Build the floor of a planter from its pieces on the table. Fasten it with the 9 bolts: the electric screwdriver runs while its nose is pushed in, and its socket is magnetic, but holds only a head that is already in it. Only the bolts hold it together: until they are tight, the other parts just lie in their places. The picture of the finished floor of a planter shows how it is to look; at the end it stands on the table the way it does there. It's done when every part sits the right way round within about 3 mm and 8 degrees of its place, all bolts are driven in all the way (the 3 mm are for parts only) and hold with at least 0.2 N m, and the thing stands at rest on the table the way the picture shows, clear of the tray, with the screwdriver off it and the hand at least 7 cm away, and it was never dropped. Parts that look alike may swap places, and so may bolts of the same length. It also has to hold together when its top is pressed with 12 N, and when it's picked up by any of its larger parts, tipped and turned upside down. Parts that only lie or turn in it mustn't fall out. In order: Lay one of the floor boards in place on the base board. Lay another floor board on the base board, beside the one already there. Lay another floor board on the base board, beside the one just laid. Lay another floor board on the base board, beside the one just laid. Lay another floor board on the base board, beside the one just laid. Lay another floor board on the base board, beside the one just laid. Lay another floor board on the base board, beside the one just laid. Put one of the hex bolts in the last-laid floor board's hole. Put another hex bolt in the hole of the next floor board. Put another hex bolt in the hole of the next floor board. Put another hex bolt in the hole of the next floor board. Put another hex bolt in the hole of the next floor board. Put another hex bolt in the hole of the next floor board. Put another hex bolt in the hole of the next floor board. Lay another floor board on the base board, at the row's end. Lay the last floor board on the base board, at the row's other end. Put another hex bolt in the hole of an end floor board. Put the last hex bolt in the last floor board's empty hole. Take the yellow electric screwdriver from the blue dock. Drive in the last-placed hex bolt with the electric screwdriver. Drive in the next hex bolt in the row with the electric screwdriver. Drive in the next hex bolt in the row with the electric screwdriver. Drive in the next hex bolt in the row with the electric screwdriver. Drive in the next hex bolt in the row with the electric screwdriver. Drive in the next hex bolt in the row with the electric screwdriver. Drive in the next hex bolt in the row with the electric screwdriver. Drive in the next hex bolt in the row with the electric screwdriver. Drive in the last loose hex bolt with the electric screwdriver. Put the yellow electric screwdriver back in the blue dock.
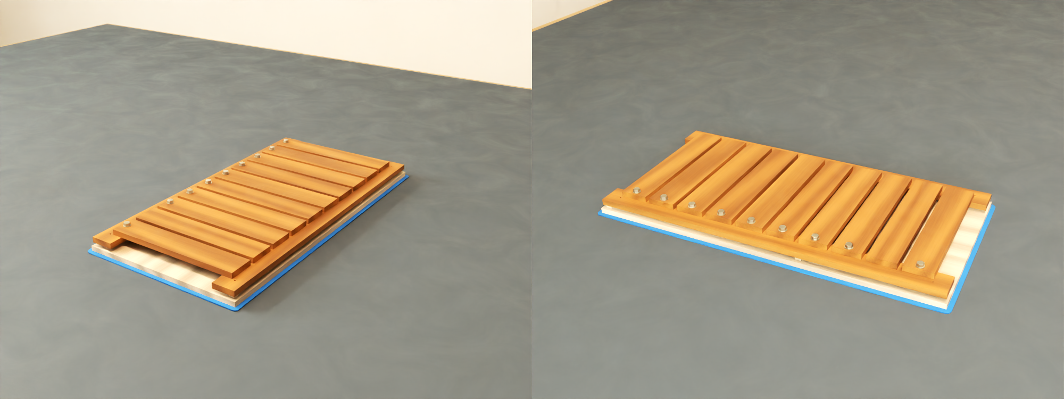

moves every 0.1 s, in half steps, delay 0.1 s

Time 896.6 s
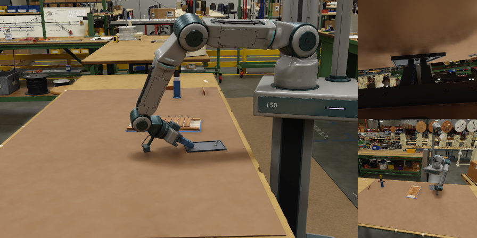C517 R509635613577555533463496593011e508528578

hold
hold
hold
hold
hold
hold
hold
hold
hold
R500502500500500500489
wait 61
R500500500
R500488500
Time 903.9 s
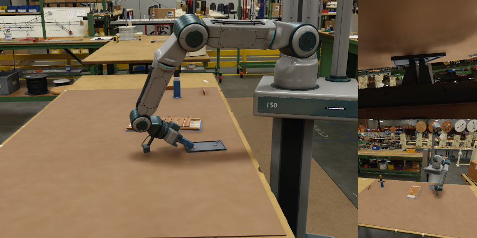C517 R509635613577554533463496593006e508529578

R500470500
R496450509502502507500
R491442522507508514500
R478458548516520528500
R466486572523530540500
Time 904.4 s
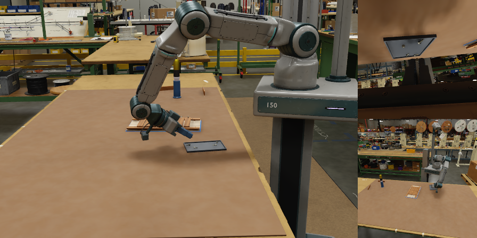C517 R508625616574559532467490594006e510519578

R461500587527538550500
R459502593527540552500
R463500596527540552500
R465500596525542549500
R465498596523544549500
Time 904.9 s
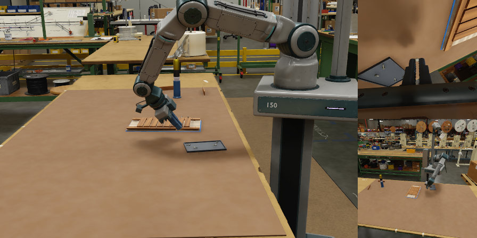C517 R499625637555579526507464593006e510510587

R464498598524544547500
R464498598522544546500e498492541
R465498596521546548500
R468496599519546548500
R468494601517546547500
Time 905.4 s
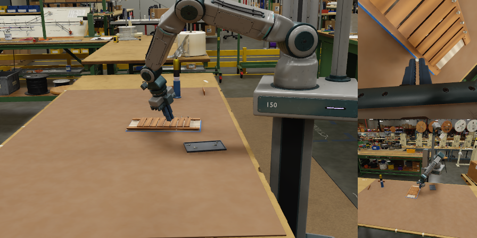C517 R488624666526593527563463568006e509507599

R470494602517546547500
R473496603517548547500
R477498595514544546500
R480500586513540542500
R486514560509528531500
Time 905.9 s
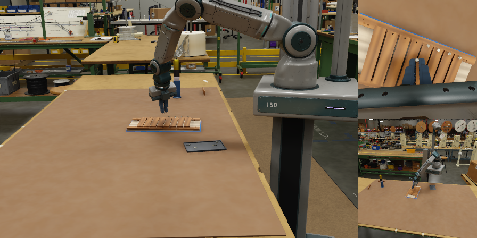C517 R481623692499594535595490530006e510506615

R494532534504516517500
R499534514502506509500
R499524504
R500512498500500500500
R500506498
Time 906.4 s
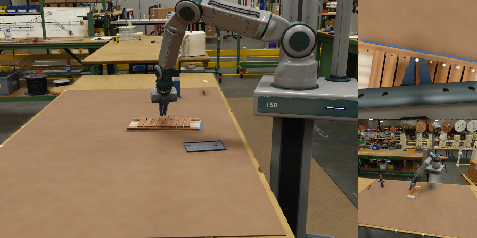C517 R480629699492592539598501519006e511510624

hold
hold
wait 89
R500502498
R500504498500500502500
R500506498
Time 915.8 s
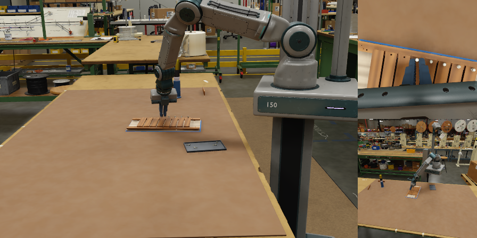C517 R480630699492592538598501519006e511510623

R500504500499500504500
R500504500
R502504500
hold
R500502500
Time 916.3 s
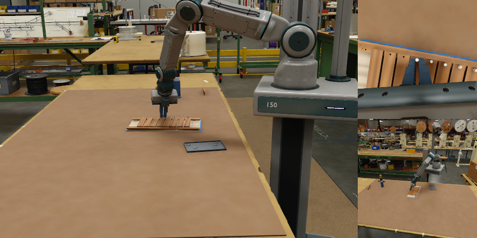C517 R480631699490592538598503519006e511510626

hold
R500502500
hold
hold
R500500500
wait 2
R500502500
hold
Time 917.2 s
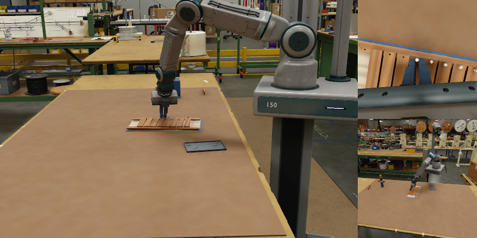C517 R480632699490592538598503519006e511510626

hold
R500502500
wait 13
R500500500500500500514
R500500500500500500506
hold
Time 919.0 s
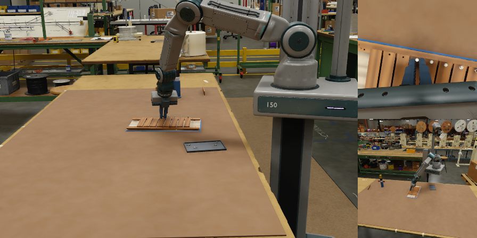C517 R480632699490592538598503519019e511511626

hold
hold
hold
hold
hold
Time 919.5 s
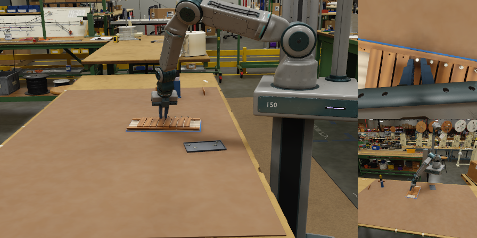C517 R480632699490592538598503519012e511511626

hold
hold
hold
hold
hold
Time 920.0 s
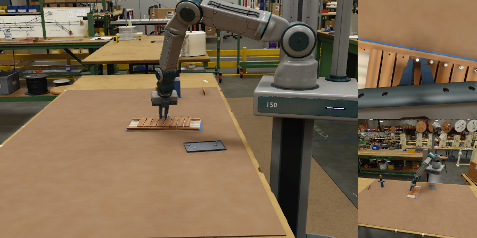C517 R480632699490592538598503519012e511511626

hold
hold
hold
hold
hold
hold
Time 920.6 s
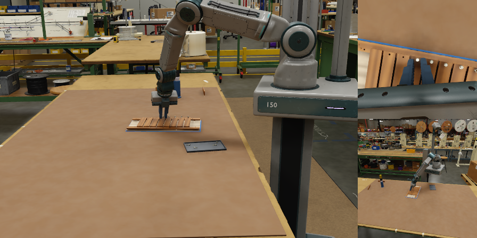C517 R480632699490592538598503519012e511511626

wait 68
R500498500
R503484497497498497500
R506472485493494494506
R515472454479482485500
R525484420465470473500
R534494399457462465500
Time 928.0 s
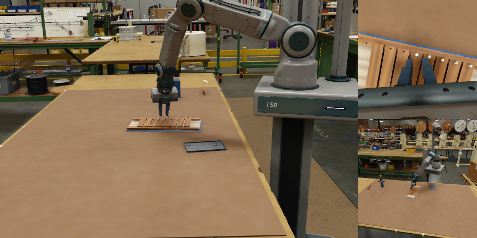C517 R481628694493595531597499525018e513506625

R537500389454458462500
R537500388454456460500
R539500390456456461500
R541500390460456460500
R542498391462454460500
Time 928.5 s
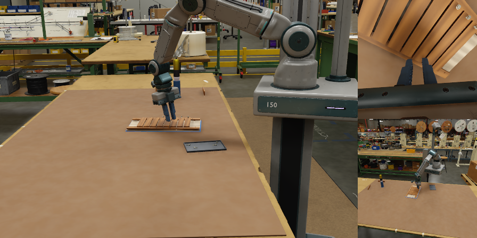C517 R491627667521598496578486561018e513503624

R542496393464454461500
R541494397468454462500
R541494399472454462500
R539496398473454465500
R538496400477454466500
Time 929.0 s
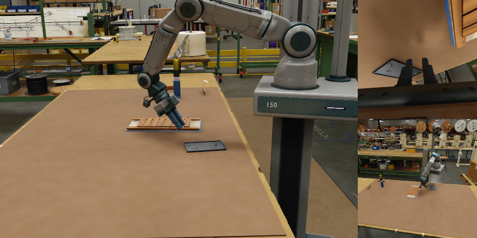C517 R502626639558580485540488591018e509509614

R539496404479454466500
R536494408483456469500
R532496419488460474500
R523512440492470482500
R513528462495480488500
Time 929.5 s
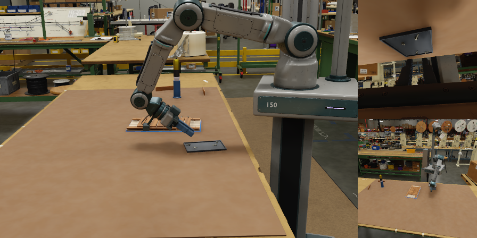C517 R511625615580560502499498600018e507515597

R506530485498492493500
R501522496
R500512500500500500500
R500506500
hold
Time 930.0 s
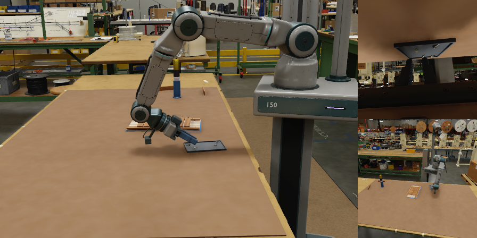C517 R513631610583555508490501599018e506522592

hold
hold
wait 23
R500502500500500500493
R500508500
R501514502500498500500
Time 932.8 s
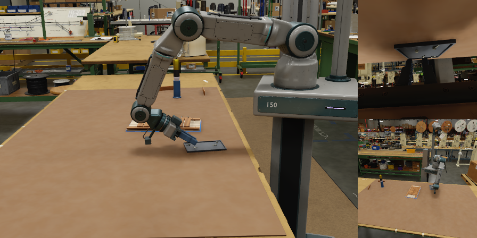C517 R513631610583555508489501599011e506523592

R501516502
R500516500
R500512500
R500508500
R500504500
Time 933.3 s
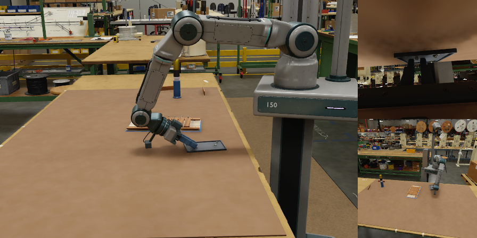C517 R513635610583555509489501599011e506526592

R500504500
hold
hold
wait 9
R500502498500500500489
hold
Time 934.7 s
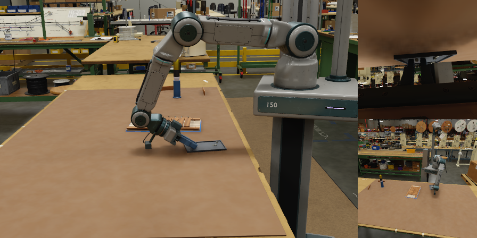C517 R513635611583555509489501599011e505527592

hold
hold
R502502500500500502500
hold
hold
hold
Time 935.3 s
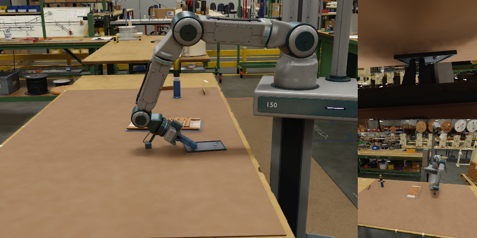C517 R513635610583555509489501599006e506526592

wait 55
R500496500
R502482500
R499462504502500500500
R491446519509504506500
R481444539519508515500
R471466569533516524500
